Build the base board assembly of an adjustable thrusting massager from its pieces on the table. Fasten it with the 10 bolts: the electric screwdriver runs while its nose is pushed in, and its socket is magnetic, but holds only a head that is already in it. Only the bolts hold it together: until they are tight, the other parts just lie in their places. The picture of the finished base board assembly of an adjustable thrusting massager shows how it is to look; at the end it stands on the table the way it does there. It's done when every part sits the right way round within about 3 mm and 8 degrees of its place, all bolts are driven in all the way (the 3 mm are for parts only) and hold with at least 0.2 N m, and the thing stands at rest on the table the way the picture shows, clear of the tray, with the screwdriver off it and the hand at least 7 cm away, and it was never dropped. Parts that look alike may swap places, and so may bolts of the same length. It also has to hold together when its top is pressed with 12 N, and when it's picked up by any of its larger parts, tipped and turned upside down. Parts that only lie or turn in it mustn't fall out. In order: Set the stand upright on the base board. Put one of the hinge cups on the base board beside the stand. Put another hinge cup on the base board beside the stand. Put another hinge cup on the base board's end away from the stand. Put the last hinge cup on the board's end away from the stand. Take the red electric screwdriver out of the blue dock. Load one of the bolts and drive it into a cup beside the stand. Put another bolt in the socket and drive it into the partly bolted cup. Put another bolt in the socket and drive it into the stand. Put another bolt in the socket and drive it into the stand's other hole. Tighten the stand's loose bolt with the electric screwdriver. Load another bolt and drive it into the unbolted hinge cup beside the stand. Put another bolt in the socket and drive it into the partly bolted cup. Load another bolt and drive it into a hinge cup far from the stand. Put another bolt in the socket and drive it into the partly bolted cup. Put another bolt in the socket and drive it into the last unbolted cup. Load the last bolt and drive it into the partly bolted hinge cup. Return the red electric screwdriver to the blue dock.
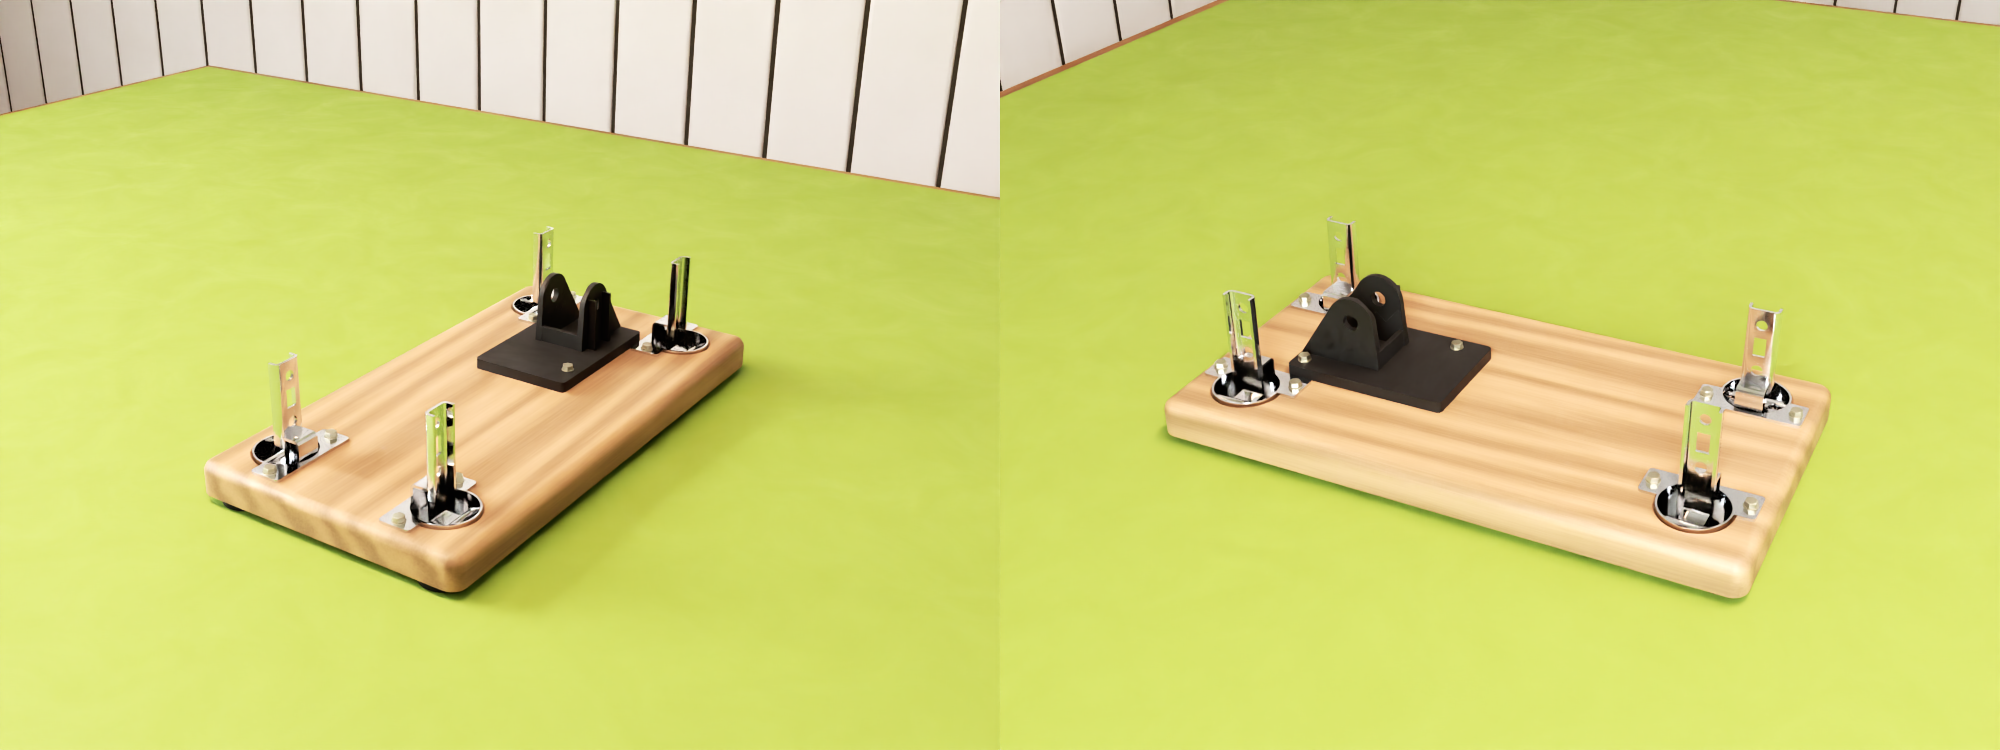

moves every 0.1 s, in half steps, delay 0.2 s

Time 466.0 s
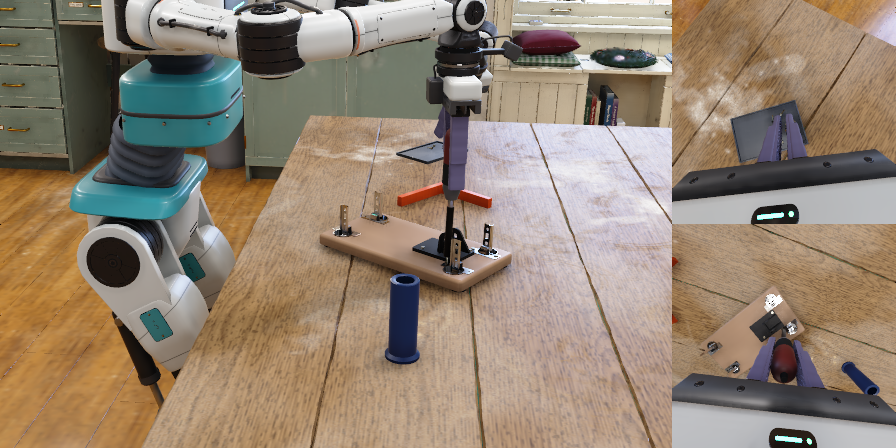C521 R545612587499600501508501400033e479553552 L562645767477593530581501559009e508571758

R498500499
hold
R499500498
hold
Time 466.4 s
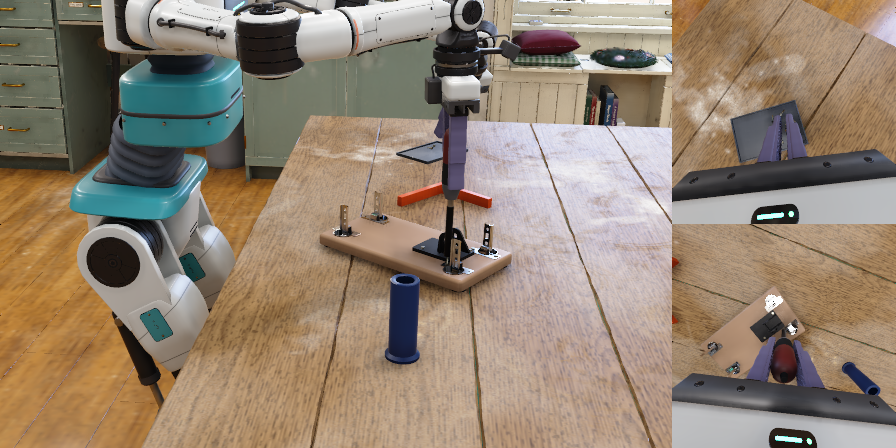C521 R545612587500600501508501400033e479553551 L562645767477593530581501559009e508571758

R501500498
hold
hold
R500500500
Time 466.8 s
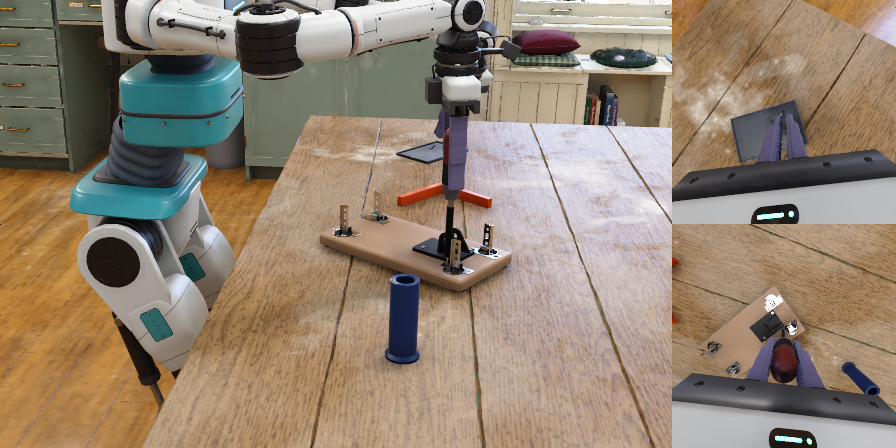C521 R545612587499600501508501400033e479553551 L562645767477593530581501559009e508571758

hold
hold
R498498501
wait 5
Re503542505
Le500500500
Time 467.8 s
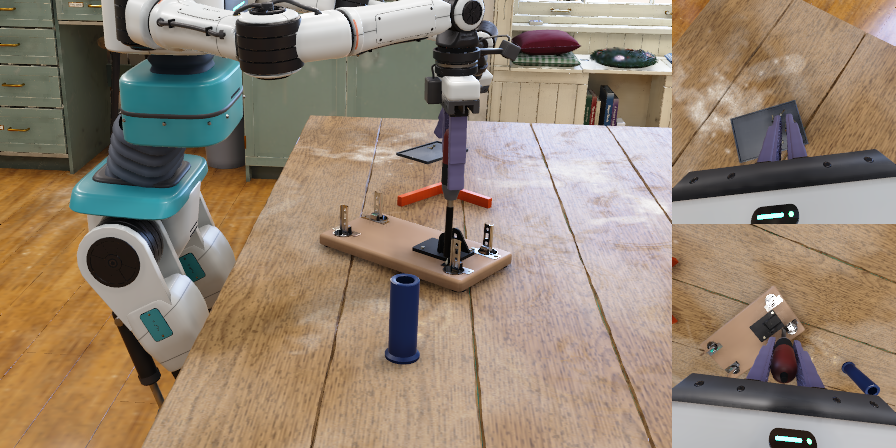C521 R545612587499600501508501400033e479553551 L562645767477593530581501559009e508571758

Re501512502
hold
R499504498
R501500496
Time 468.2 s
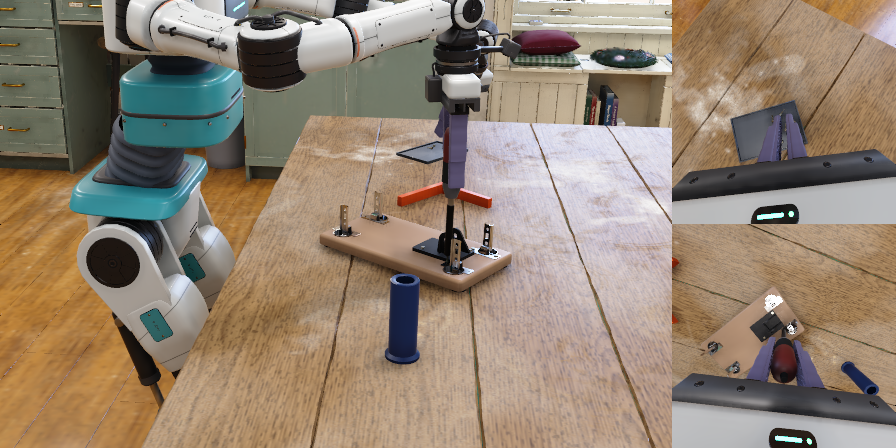C521 R545612587500600501508501400033e479557552 L562644767477593530581501559009e508570758

hold
hold
hold
R498500501
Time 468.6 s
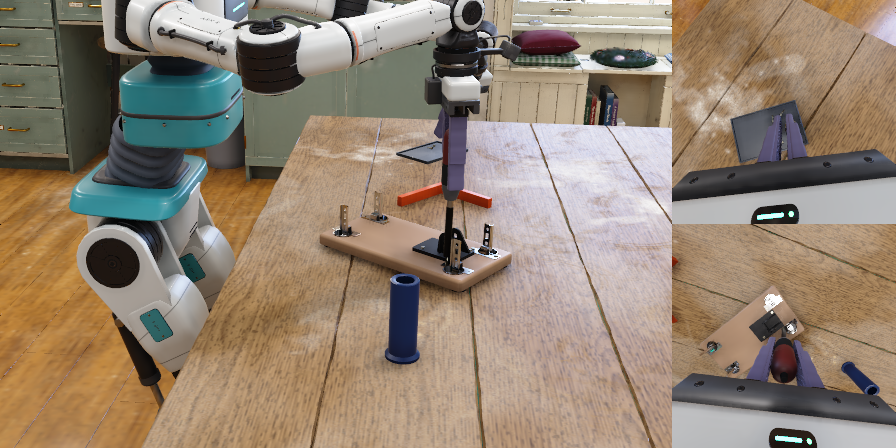C521 R545612587499600501508501400033e479558551 L562645767477593530581501559009e508571758

hold
R498500499
hold
R499498498
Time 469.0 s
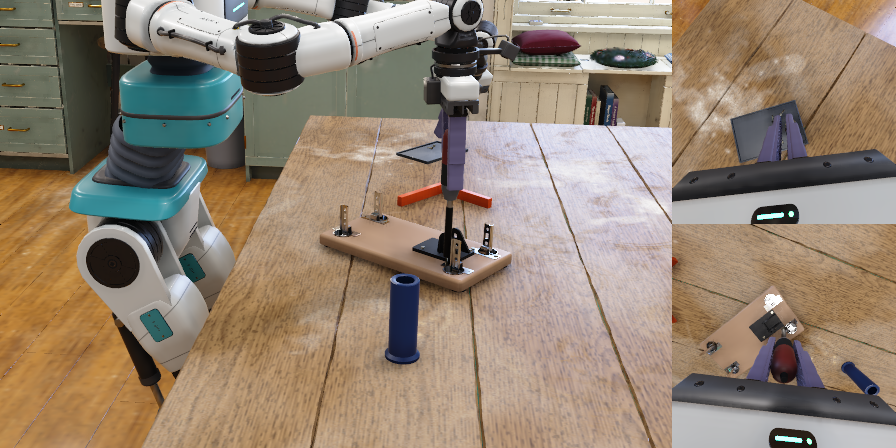C521 R545612587500600501508501400033e479558551 L562645767477593530581501559009e508571758

R501500498
R504500499
hold
R503498503
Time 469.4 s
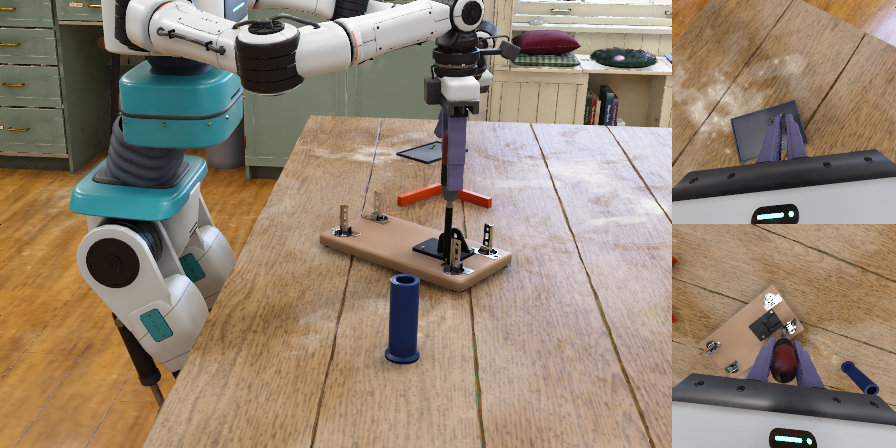C521 R545612586499600501508501400033e479558551 L562645767477593530581501559009e508571758

R501498504
R499500504
R496500501
R496500499
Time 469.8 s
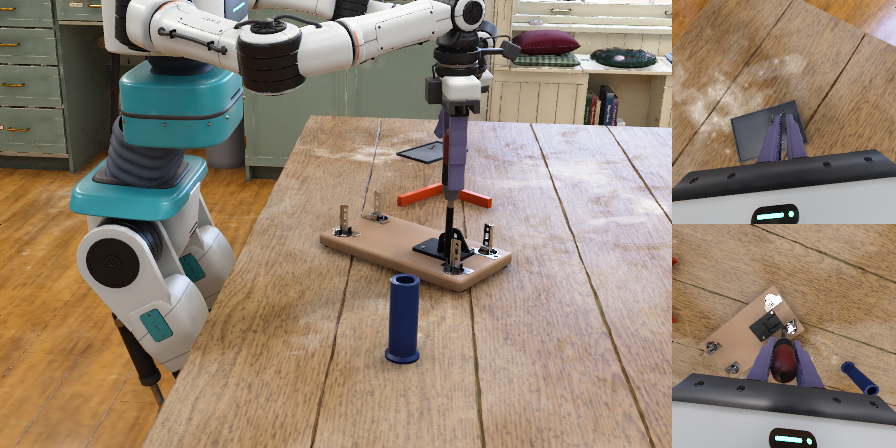C521 R545612587499600500508500400033e479558552 L562645767477593530581501559009e508571758

R495500497
R497500497
R501498496
R505498497
